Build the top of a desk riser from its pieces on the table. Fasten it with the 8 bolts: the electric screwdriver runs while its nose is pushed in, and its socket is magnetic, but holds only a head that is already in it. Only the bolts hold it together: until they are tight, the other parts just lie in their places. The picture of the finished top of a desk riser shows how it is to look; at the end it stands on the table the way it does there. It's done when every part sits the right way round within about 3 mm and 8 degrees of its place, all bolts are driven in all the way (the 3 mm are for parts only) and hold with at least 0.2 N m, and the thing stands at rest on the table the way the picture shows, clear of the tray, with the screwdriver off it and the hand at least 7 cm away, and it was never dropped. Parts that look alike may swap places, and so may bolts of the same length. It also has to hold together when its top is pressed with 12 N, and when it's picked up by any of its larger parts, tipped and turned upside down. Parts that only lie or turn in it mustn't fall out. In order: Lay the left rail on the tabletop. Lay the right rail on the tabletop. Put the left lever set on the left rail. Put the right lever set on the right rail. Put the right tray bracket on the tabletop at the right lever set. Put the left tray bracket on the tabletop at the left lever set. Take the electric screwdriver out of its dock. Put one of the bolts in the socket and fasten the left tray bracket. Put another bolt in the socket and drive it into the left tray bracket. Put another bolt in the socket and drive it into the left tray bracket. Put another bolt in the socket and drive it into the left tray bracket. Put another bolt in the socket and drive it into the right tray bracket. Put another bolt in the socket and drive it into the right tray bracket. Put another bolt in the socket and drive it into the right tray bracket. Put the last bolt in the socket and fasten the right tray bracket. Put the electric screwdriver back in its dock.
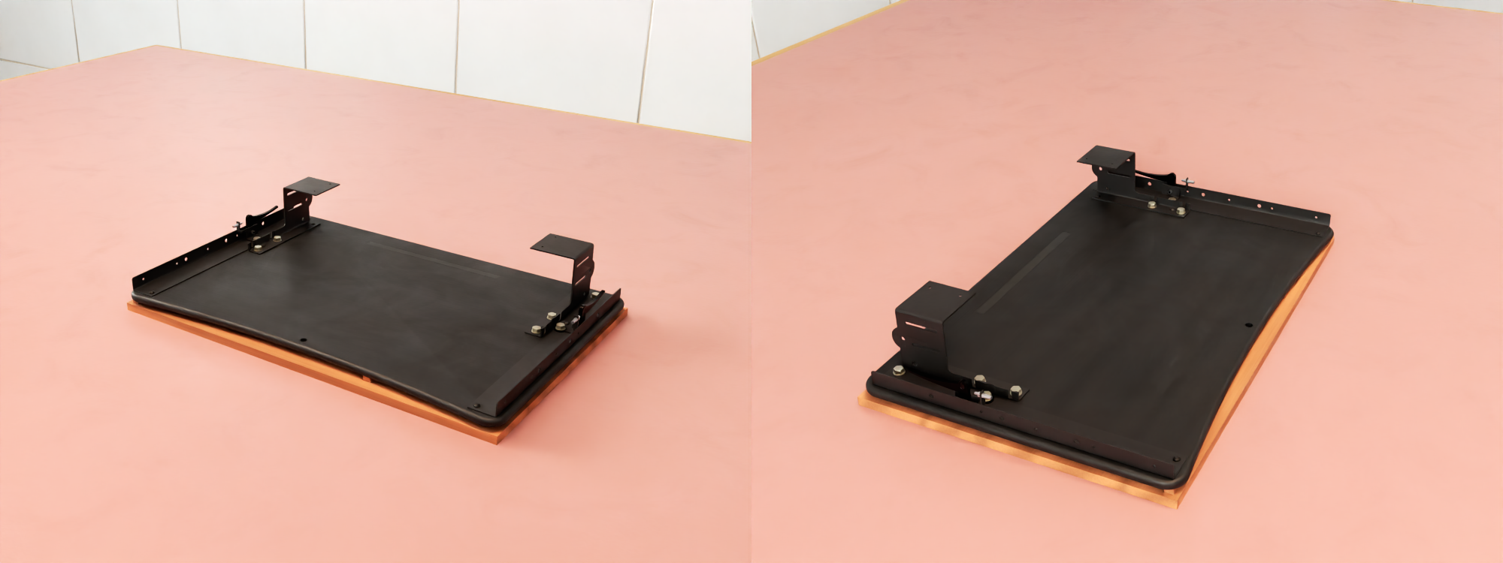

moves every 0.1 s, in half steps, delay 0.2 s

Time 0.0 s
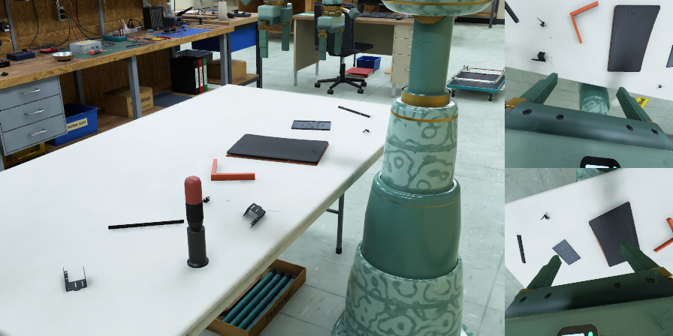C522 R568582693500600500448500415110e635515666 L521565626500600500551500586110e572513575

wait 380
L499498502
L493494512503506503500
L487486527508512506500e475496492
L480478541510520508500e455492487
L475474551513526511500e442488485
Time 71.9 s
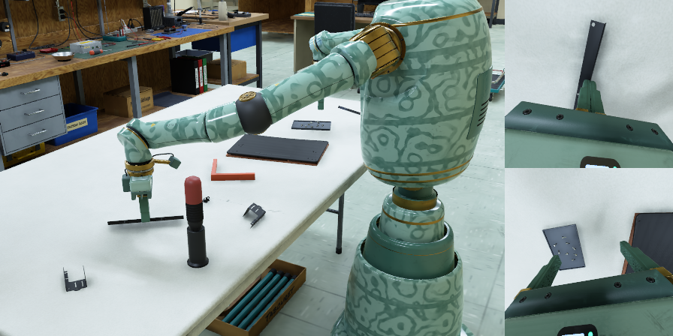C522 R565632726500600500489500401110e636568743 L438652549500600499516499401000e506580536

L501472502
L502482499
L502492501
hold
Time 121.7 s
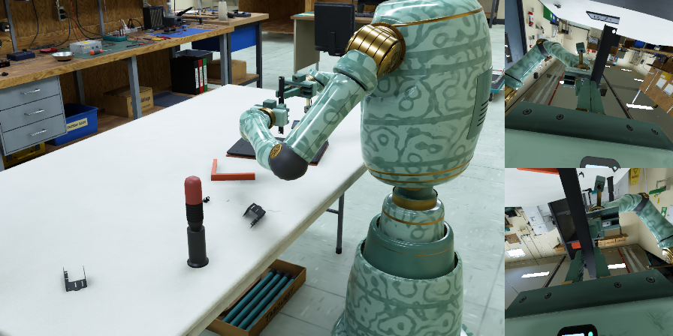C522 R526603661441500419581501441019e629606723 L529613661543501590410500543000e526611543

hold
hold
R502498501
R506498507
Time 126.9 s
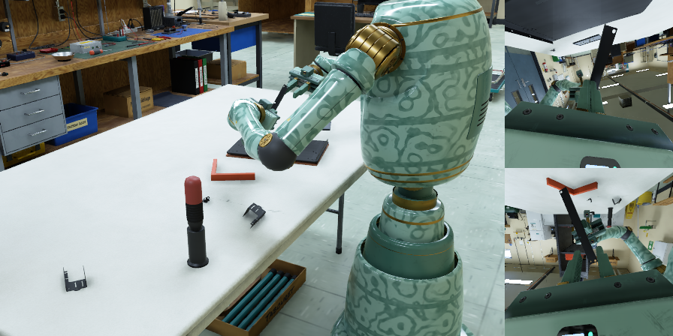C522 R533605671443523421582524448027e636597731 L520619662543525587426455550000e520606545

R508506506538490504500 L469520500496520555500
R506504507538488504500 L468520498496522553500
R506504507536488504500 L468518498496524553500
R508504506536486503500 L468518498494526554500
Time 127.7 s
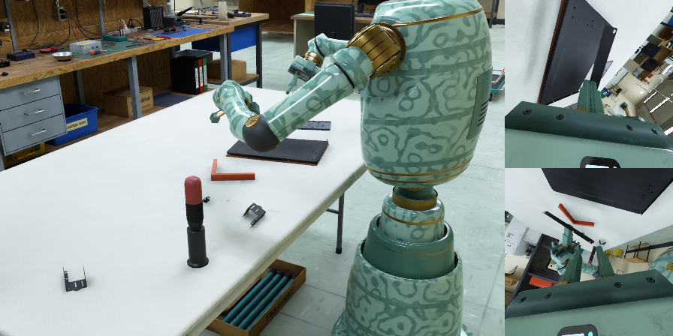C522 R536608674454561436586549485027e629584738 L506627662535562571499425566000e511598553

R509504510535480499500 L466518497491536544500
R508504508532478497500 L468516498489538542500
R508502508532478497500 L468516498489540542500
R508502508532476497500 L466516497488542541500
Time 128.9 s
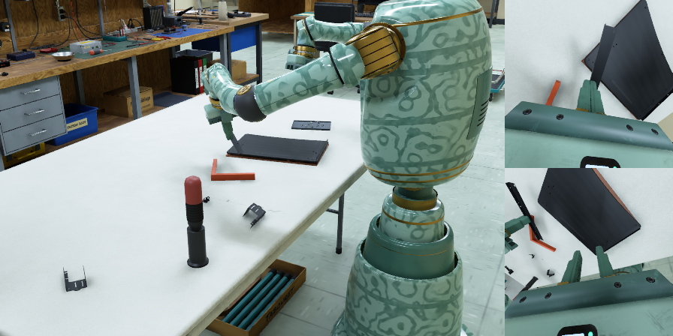C522 R542612680484596477576527560027e608569737 L485638660513596525596481521000e505586578

R508500508523474487500 L468512496481550520500
R508500506520478490500 L470512496480546518500
R508498506516482491500 L479510498483538513500
R505498505511488493500 L485506498488528509500
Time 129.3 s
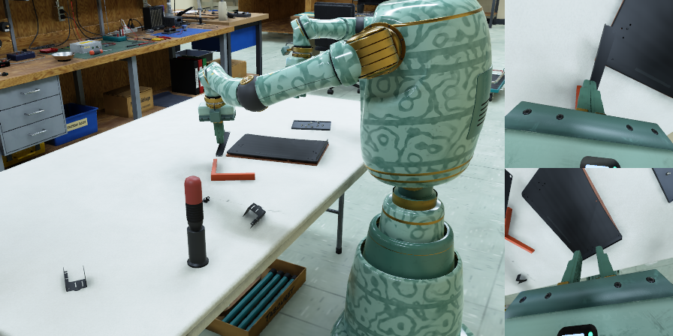C522 R543613682495599491566510575027e601564735 L478641660506599509599495490000e507583588

R503498503507492496500 L491504498493516506500
hold
hold
hold
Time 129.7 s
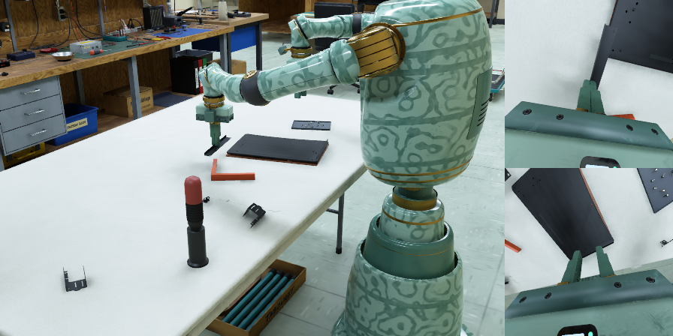C522 R544612684500600500558500582027e597561733 L475643659500600499595500469000e509581595

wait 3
B502494500
B507483500
B511471500
B515462500
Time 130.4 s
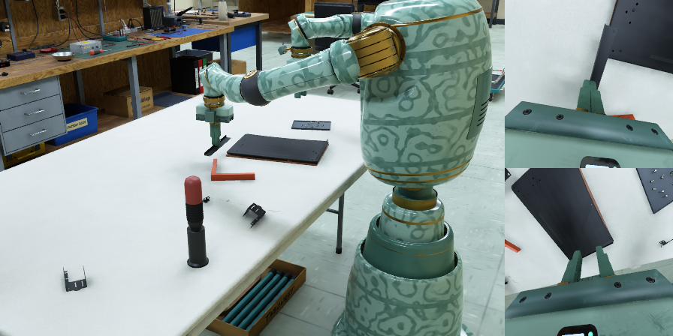C522 R545612684500600500558500582027e597561734 L475643659500600499595500469000e509581596

B518455500
B519452500
B518454500
B516459500
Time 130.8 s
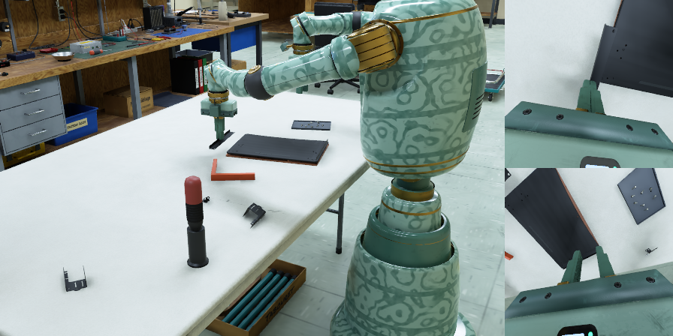C522 R547612701500600500558500582027e600561751 L478643676500600499595500469000e512581612

B513468500
L499498496 B508479500
R500498494
hold
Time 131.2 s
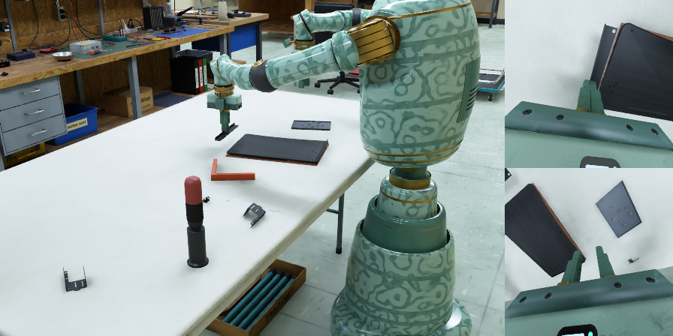C522 R550613719500600500558500582027e603561769 L481643695499600499595500469000e515581631

hold
hold
hold
hold
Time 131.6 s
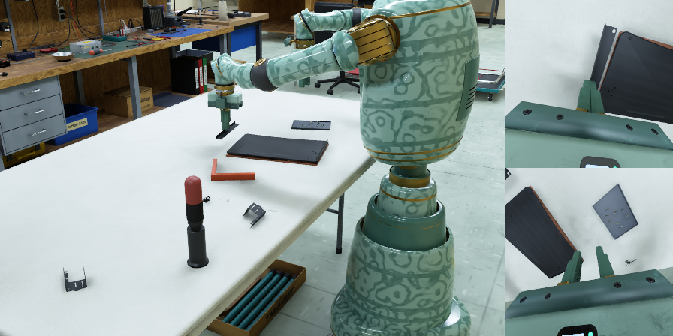C522 R551612721500600500558500582027e603561771 L481643696500600499595500469000e515581633

hold
hold
hold
hold
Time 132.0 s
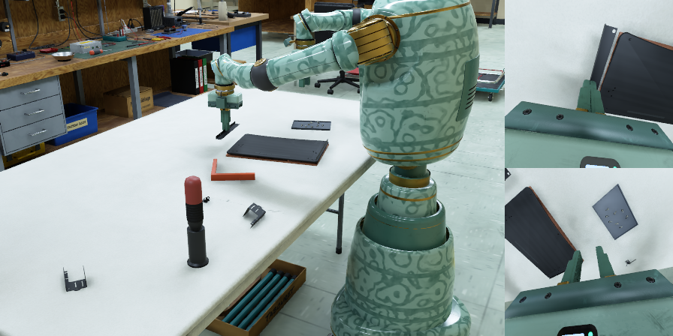C522 R551612721500600500558500582027e603561771 L481643697500600499595500469000e515581633

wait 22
L508500498
L515502494
L526506491
L536510488
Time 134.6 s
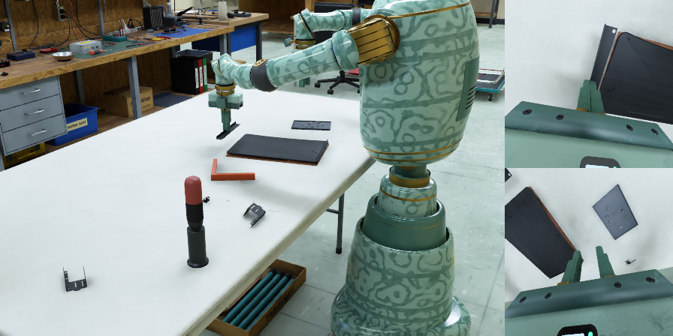C522 R551613721500600500558500582027e603561771 L482643697499600499595500469000e515581632

L537514490
L532520489
L521522492
L509524495
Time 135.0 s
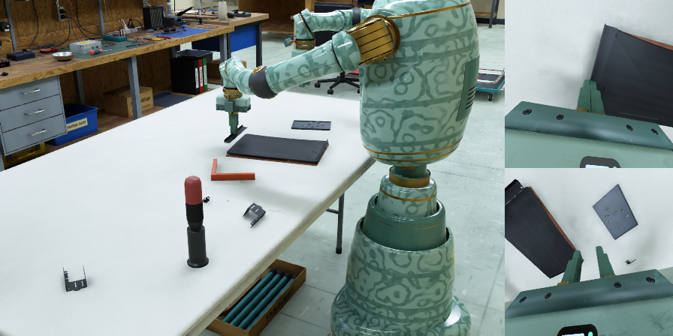C522 R551612721500600500558500582027e603561771 L489646694499600499595501469000e514585627

L504518499
L502510501
L502504499
hold
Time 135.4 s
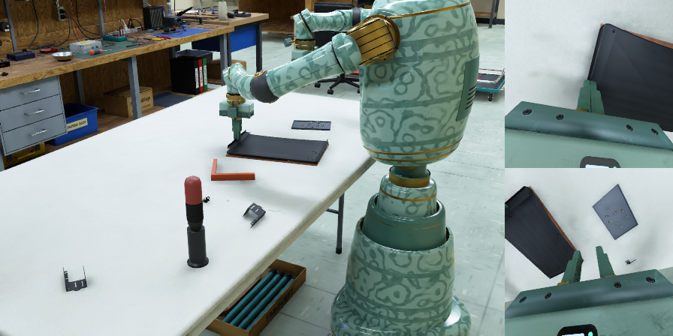C522 R551613721500600500558500582027e603561771 L491650694499600499595500469000e515587625

hold
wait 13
L500500500
L499504498
L501504498
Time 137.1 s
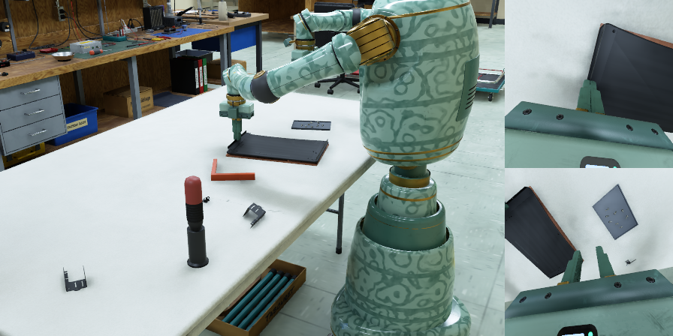C522 R551612721500600500558500582027e603561771 L491651694500600499595500469000e515588626

L501502498
L502502499
hold
hold
L500502500500500500514
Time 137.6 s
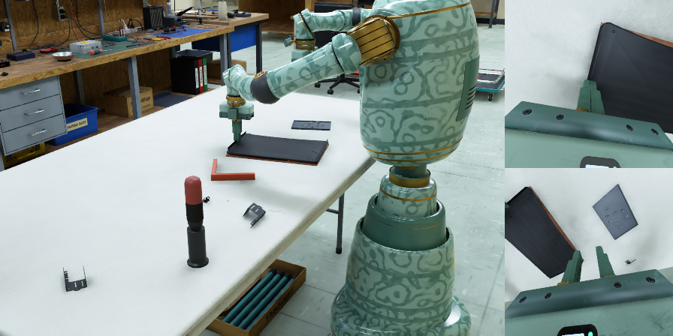C522 R551612721500600500558500582027e603561771 L491652693500600500595500469000e516588625

L500502500500500500508
hold
hold
hold
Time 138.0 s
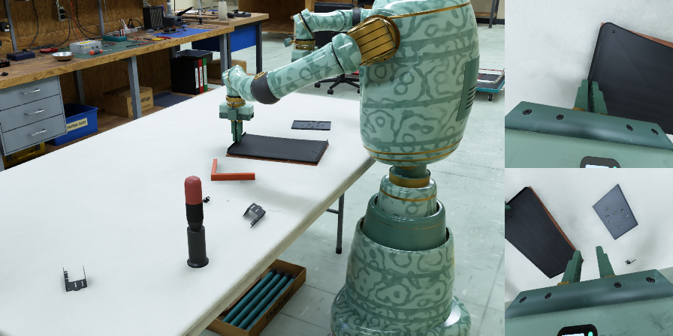C522 R551613721500600500558500582027e603561771 L491652693500600500595500469006e516588625

L501502498
L501504498
L500506500
L496502501
L498500499
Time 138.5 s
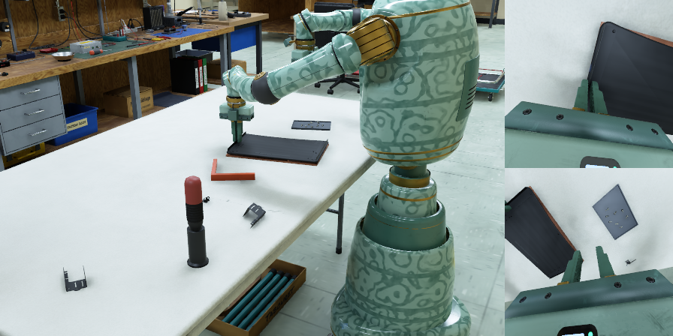C522 R551612721500600500558500582027e603561771 L491653693500600500595500469006e516589625

L499502496
L503500495
hold
L504500499
